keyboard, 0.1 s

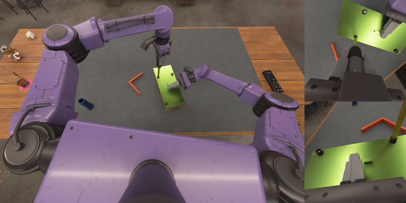R 116 633 345, -85 48 -21, -24 0 97, 0. L 41 480 429, 0 100 0, 37 0 -93, 33. Base. Camera 721, 0 93 36, 100 0 0

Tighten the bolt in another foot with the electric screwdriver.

L> d1 x10
